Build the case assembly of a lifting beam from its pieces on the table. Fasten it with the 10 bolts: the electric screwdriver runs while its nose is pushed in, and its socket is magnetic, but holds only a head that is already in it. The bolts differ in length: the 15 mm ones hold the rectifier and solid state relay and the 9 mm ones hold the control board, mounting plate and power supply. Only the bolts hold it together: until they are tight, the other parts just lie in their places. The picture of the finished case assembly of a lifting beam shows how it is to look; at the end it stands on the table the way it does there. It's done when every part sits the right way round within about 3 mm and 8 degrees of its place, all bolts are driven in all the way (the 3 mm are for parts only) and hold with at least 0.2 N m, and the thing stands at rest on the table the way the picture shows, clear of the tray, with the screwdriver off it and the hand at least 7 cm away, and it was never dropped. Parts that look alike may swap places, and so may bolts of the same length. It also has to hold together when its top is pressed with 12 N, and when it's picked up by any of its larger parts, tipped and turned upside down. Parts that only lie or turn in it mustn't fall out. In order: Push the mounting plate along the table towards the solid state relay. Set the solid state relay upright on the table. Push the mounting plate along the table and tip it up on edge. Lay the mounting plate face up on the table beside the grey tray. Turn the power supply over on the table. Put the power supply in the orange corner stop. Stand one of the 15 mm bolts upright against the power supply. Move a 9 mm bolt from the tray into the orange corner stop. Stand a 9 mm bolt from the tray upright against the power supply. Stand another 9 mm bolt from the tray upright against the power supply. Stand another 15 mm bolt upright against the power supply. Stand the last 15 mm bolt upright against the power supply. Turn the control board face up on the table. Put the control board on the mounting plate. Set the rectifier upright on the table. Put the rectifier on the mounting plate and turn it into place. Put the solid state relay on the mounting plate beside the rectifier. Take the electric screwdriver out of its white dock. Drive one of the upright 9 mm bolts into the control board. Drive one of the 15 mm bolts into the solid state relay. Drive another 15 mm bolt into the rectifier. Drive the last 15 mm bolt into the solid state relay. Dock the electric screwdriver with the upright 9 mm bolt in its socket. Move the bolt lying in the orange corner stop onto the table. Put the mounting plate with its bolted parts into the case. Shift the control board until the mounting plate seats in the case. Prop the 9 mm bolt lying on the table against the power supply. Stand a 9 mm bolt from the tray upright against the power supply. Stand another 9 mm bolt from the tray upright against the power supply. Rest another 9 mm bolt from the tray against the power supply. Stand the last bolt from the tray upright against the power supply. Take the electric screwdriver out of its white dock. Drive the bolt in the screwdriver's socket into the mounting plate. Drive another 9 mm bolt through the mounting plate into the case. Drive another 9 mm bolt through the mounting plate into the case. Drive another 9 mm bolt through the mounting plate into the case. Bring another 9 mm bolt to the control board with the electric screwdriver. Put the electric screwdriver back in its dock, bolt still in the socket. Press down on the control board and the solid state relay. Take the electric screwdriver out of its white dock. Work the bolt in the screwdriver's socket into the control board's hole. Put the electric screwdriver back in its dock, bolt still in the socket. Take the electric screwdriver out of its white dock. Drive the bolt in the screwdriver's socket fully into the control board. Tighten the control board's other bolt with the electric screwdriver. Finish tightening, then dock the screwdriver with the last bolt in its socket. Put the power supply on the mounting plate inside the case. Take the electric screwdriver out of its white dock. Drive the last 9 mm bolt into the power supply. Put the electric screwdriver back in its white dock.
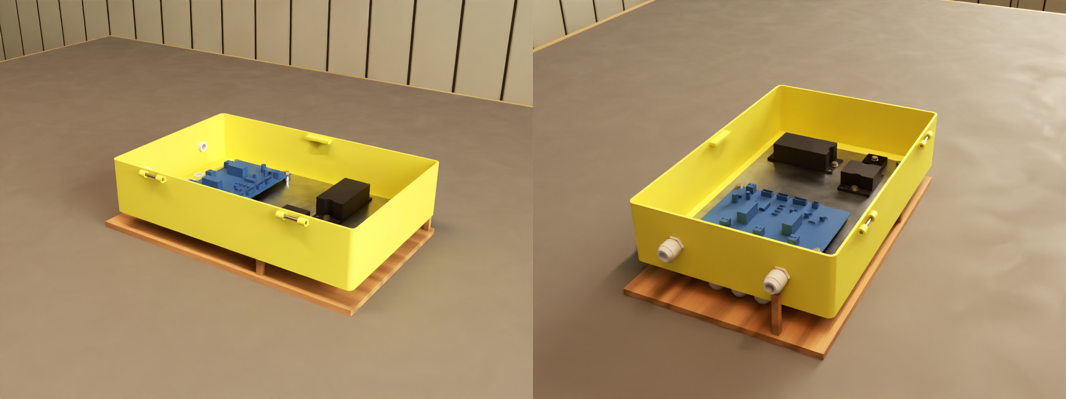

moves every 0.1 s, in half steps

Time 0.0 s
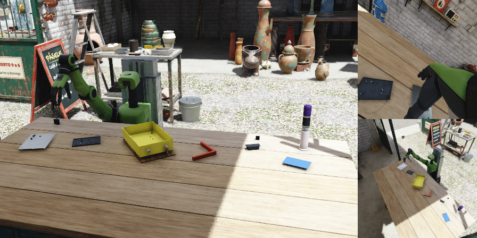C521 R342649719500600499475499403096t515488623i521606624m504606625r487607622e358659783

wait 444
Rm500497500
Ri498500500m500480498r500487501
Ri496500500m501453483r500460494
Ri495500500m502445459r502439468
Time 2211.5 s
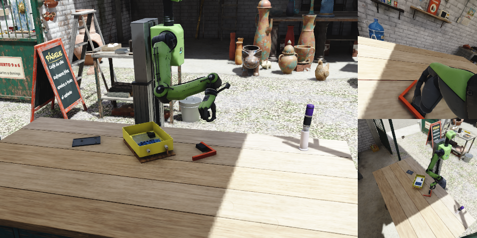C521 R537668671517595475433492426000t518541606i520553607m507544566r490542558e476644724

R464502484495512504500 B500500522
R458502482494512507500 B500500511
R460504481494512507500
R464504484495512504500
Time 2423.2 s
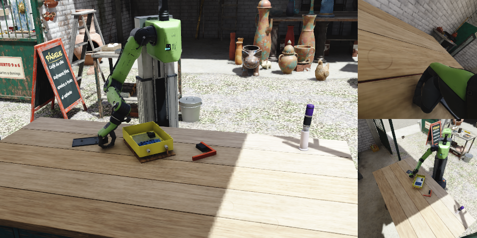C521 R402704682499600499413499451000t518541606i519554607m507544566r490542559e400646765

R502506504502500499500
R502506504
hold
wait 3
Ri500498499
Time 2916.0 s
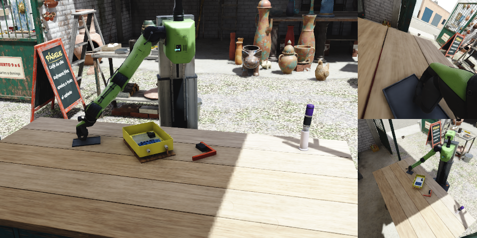C521 R361705708489599488434502575000t518542604i519553606m507544563r490542556e411637761

Rr500501500
R502506499t500501500i500499500m500500502r500499503
R505508497499498498500t500502502i500498502m500499512r500497510
R505508497t500499501i500501502m500499511
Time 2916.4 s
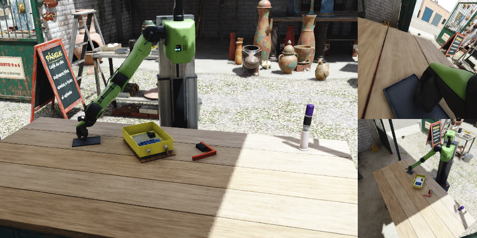C521 R362705707490599488433502575000t518541605i519553605m507544567r490541560e411637761

Rt500502499i500499500m500500505r500499504
Rt501505497i501496499m500500497r500500497
R499500498m500500497r500500497
Rm500500497r500500497
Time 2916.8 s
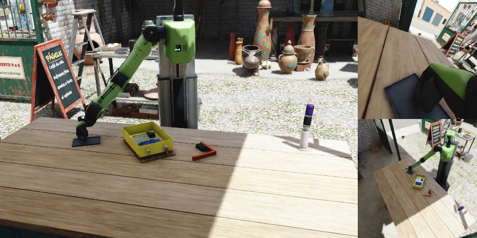C521 R362705707490599488433502574000t518541605i520552606m507544570r490540562e411637760

Ri500497499m500500497r500500497
Rm500500497
Ri500497499m500500497r500501497
Rm500500497
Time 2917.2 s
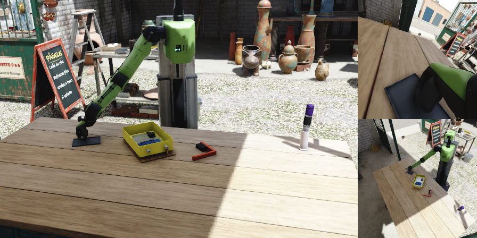C521 R362705707490599488433502574000t518541605i520552606m507544567r490540559e411637760

R501504502m500500497r500501498
R502508504r500501498
R503508505m500501498r500501499
Rr500501499
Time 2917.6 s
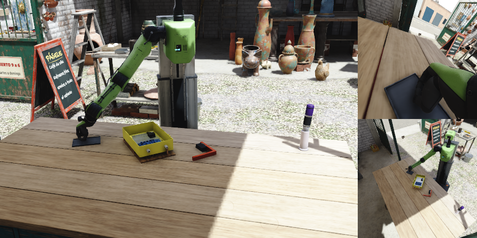C521 R362705707490599488433502574000t518541605i520552606m507544564r490542556e411637761

R502508504r500501500
hold
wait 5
R502506504
R502502504
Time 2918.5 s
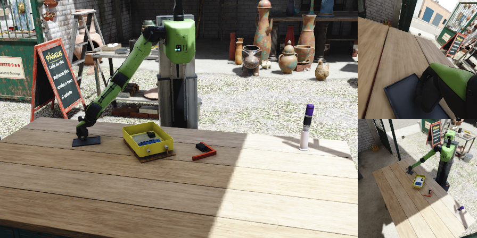C521 R362705707490599488433502574000t518541605i520552606m507545563r490543556e411637761

R502500504500502500500
R501498502
R501498502500500500500
hold
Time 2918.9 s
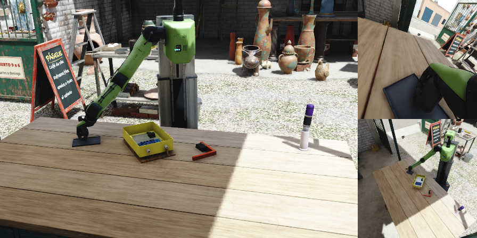C521 R362705707489599488434502575000t518541605i520552606m507545563r490543556e411638761

hold
hold
hold
R500498500500500500500
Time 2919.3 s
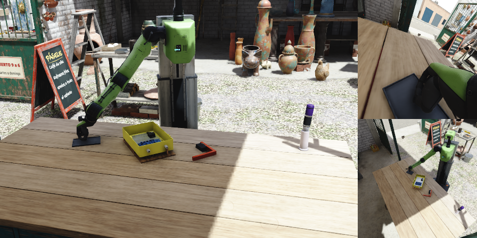C521 R362705707489599488433502575000t518542605i520552607m507545563r490543556e411638761

R500494500t500504498i500498499
R500490500t500503498
R500486500501502502500t500503499m500500501
R500488500r500500501
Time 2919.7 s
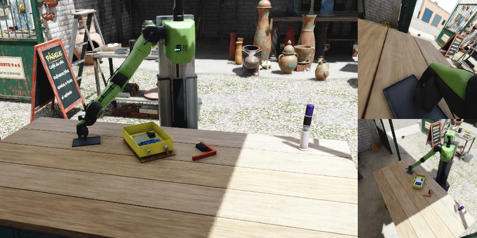C521 R362703707489599489434501575000t517541605i519552607m507545563r490543556e410637761

R500492500i500498500
Rm500500501
Rm500500502r500499501
hold
hold
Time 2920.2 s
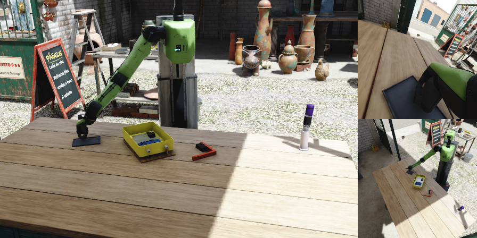C521 R362702707488599489434501575000t517541606i519553608m507545565r490542558e410637762

R503500501r500500501
R508500503t500499499i500501499m500500502r500499503
R512500503t500495500i499505500m500497505r500499506
R513500505502500499500t500493501i499507501m499499504r500498507
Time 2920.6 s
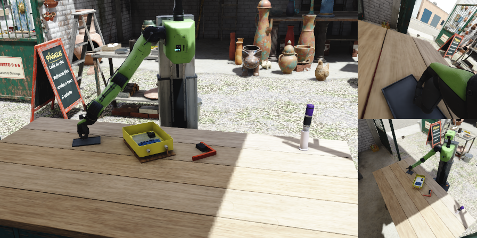C521 R363702708488599489434500575000t517539606i519556607m507543569r490541562e410638762

R514500507t500494501i499506501r500499505
R514502507501500502500m500500502
R513502505m500499503
hold
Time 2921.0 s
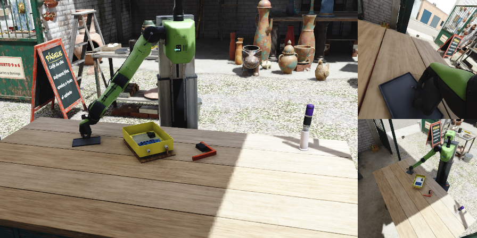C521 R366702709488599490434499575002t517534607i518560608m506542572r490540566e411640764

Rm500500502
hold
Rm500501501
Rm500501501
Rm500501501
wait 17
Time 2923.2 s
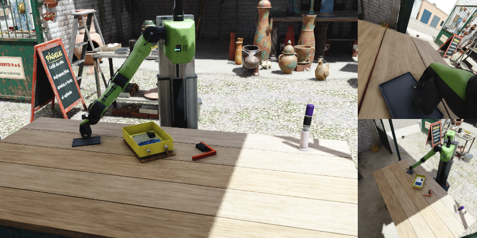C521 R366702709488599490434499575003t517534607i518561608m506543574r490540566e411640764

hold
hold
hold
hold
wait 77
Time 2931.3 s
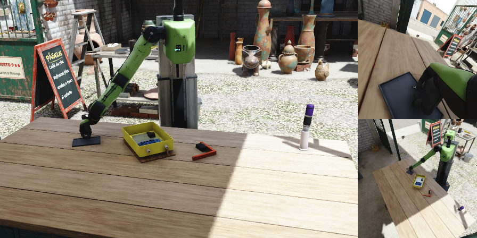C521 R366702709488599490434499575003t517534607i518561608m506543574r490540566e411640764

hold
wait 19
R500494500
R500480500e501480497
R500462500e501460497
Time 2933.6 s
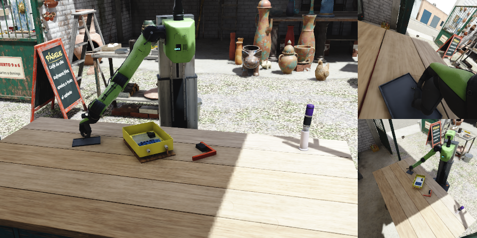C521 R366699709488599490434499575003t517534607i518561608m506543574r490540566e411639764

R501448502e502444499
R501444502e502440499
R501440502e502436499
R500440500e502434499
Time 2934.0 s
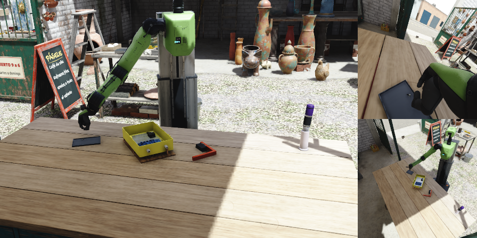C521 R366687709487599491434499575003t517534607i518561608m506543574r490540566e411628764

R501450502e504438498
R501464502e504448498
R503480501e504466500
hold
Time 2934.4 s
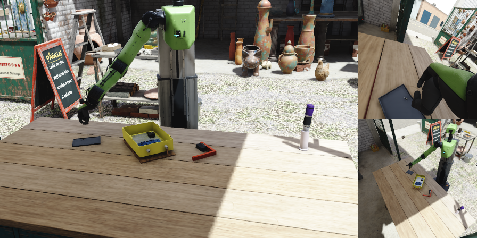C521 R366681709488599490434499575003t517534607i518561608m506543574r490540566e411619764

hold
hold
hold
R500498500
hold
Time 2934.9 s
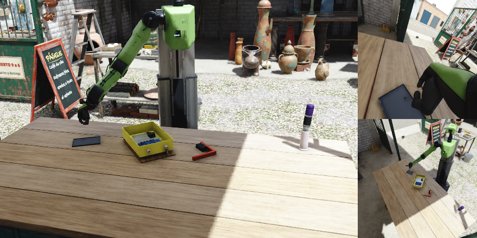C521 R366681709488599490434499575003t517534607i518561608m506543574r490540566e411619764

hold
Rt500497500i500502500
R498500501500494500500t500489500i499511500
R497502499500486500500t499482502i498518501
R496504497500476500500t497482509i497523513
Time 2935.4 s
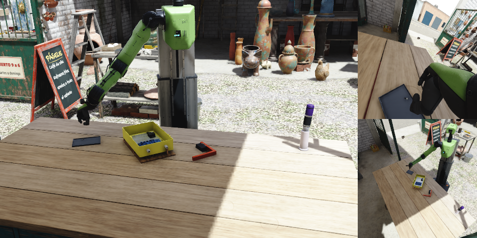C521 R366681709488599489431499572019t517524607i517571609m506543574r490540566e410619766

R496504497500468500500t497482514i498515513
R497506499501464502500
R499508498501462502500t498494506i500503503
R504510498501462502500t499500501i500502501
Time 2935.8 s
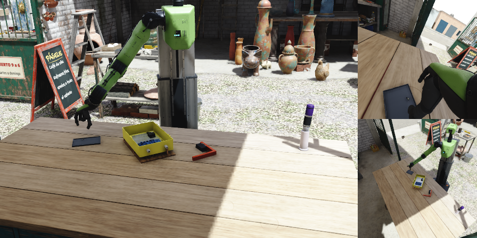C521 R365683708490599487415498553044t514506621i515587622m506543574r490540566e408621773

R506512499501462502500t500500501
R507516501501462502500t501499500
R509520500501460502500
R512522501500462500500t500499500
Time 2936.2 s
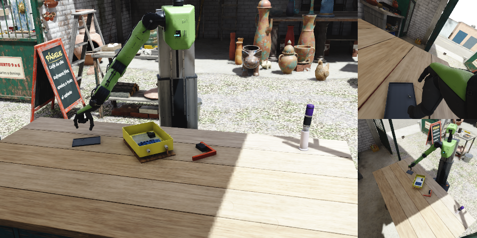C521 R367686708493599486404497528045t514506622i515588622m506543574r490540566e406623781

R512524501500466500500
R512528503499472498500
R512532503499476498500t501500500
R510532502499482498500
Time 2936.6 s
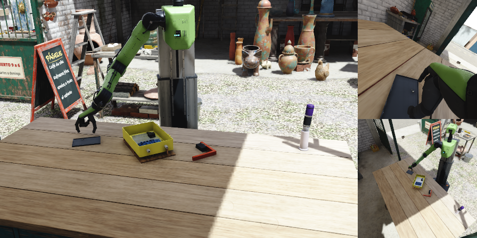C521 R369691709496599484400497506046t514505622i515588622m506543574r490540566e405624787

R505530502500490496500
R504526500500494496500
R502522499
R502512499499498498500
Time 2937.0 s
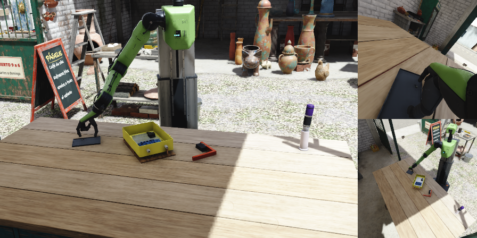C521 R370697709499599485400499501045t515506622i515588622m506543574r490540566e407625787

hold
hold
R500500500
hold
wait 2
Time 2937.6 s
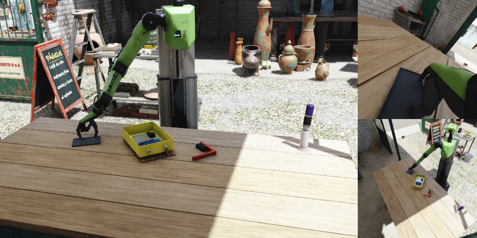C521 R370698709500599484400500500045t515506622i515588622m506543574r490540566e407626787

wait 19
R501500497502506499500
R503498492505514496500
R506498488506520495500
R507498488506520495500
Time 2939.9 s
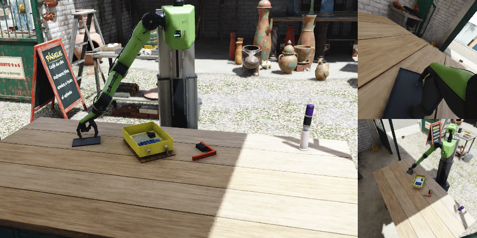C521 R371698708501599487400502509045t515506622i515588622m506543574r490540566e409626782

R508498485510524493500
R509500482513528490500
R511502481514528487500
R510504484514526487500
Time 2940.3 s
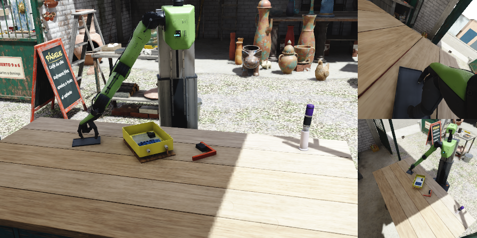C521 R373698704506600494404507527045t515505622i515588622m506543574r490540566e414624769

R508504489509516491500
R503504496505504496500
R499506503
R499506503500496500500
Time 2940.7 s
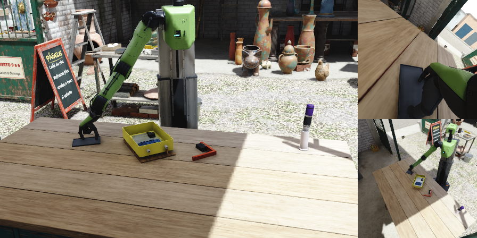C521 R374699703510599498406510534045t515505622i515588622m506543574r490540566e417621762

hold
hold
R502500499
hold
hold
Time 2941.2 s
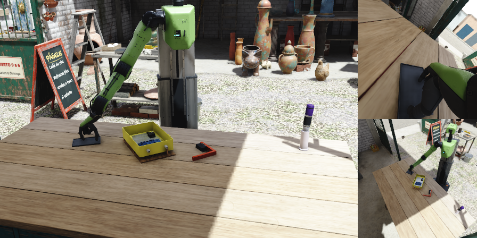C521 R374700704510599498406510532045t515505622i515588622m506543574r490540566e417622763

R500500500
R498500501500502500500
R497500504500506500500
R496500506501508502500
R495500509501506502500
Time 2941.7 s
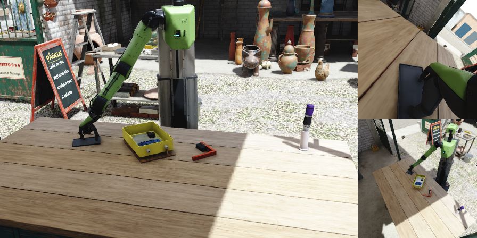C521 R374700704510599498407510535045t515505622i515588622m506543574r490540566e417621762

R495500509501506502500
R494500507500506500500
R494500505500506500500
R493500503500506500500
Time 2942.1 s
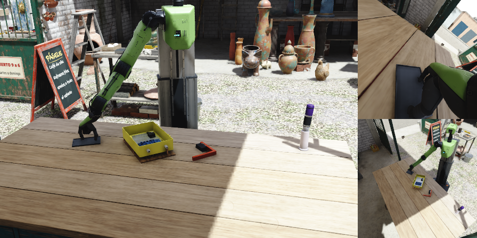C521 R373700705509600498408509539045t515505622i515588622m506543574r490540566e416621762

R495498503
R496494502500504500500
R498488501501506502500
R499480498501510502500
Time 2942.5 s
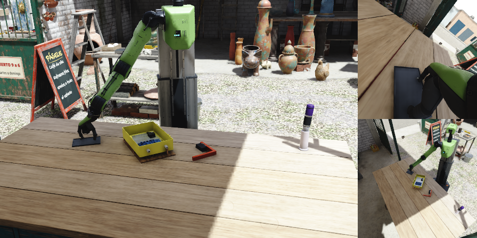C521 R372699706508600498410509543045t515505622i515588622m506543574r490540566e416620761

R501482497501508502500
R501490497500504500500
hold
hold
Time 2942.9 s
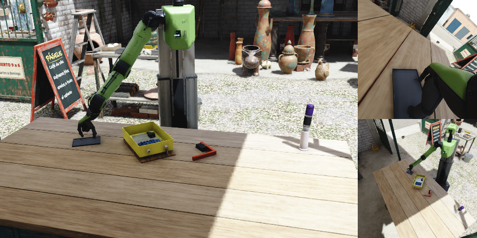C521 R371697705508600498412508546045t515505622i515588622m506543574r490540566e416620761

hold
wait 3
R495500504497492504500
R490502511495480509500t500500499i500499499
R485504520493472512500t500504494i501491486
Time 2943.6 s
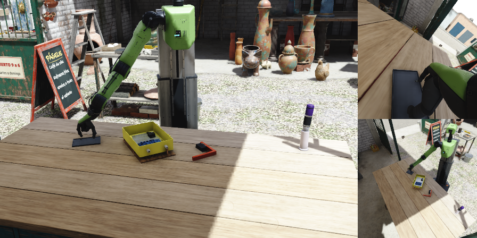C521 R370697707504600496408505538044t515506621i515587621m506543574r490540566e414622765

R483504521492470511500t501512485i501488485
R483504519490468511500t501512486i501490489
R484504517490468511500t501510491i501490497
R484506518489468510500t501508497i501488500
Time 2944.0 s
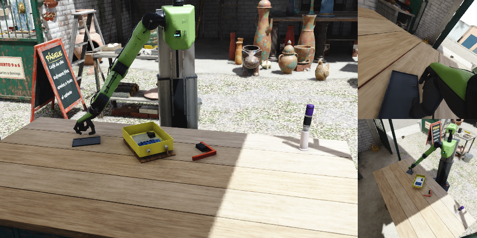C521 R366698711498599489401500516023t516520607i517571608m506543574r490540566e409625779

R484504518489468510500t502511499i502488500
R490504516492476506500t501509500i501495500
R494502507i501495500
Rt500506500i500497500
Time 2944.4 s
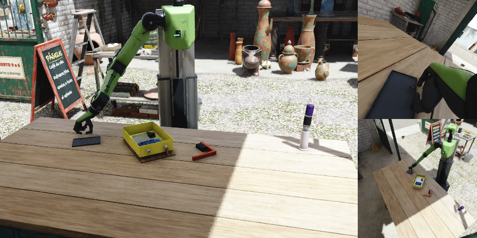C521 R364698713496599484400497502008t517530607i518562608m506543574r490540566e405624789

R501500497500500500500t500499500i500496499
Rt501505497i502490495m500500498r500501498
Rt502513492i504484490m500500497r500500497
Rt502517491i503484490m500500497r500500497
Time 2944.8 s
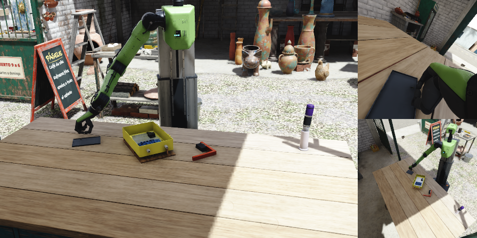C521 R364698713496599484400497502000t518538602i520550602m507543572r490540564e405624789

Rt499498503i498509505m500500502r500500502
Rt499495504m500500502r500500503
Rm500500502
Rm500500501
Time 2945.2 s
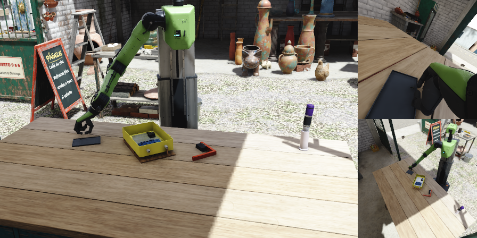C521 R364698713496599484400497502003t518534606i518560608m507543574r490540566e405624789

hold
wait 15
R500496500
R500490500
R500482500499500503500
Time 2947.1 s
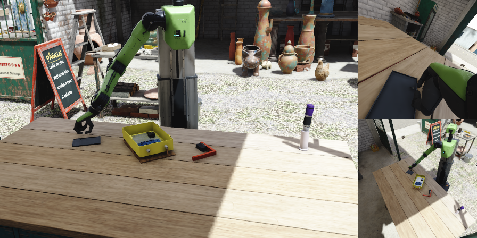C521 R364697713496599484400496502003t518534606i518560608m507543574r490540566e404624789

R501476502500500504500
R501472502500500504500
R500472500500500504500
R500480500
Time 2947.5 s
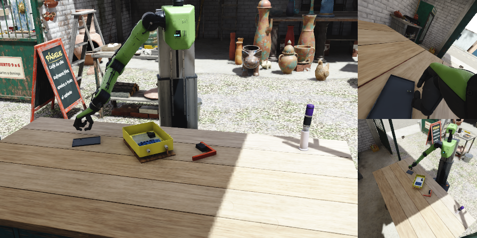C521 R364692713493598484400493503003t518534606i518560608m507543574r490540566e402622791

R500490500
hold
hold
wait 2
R497500504500502500500 B500500492
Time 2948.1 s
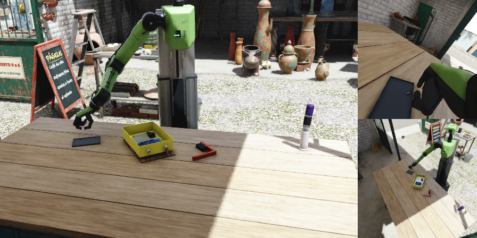C521 R364691713492598484400492503003t518534606i518560608m507543574r490540566e401622791

R484502518501506502500 B500500475
R468506544501510506500 B500500457
R458510562499512507500 B500500447
R468508553498510505500 B500500449
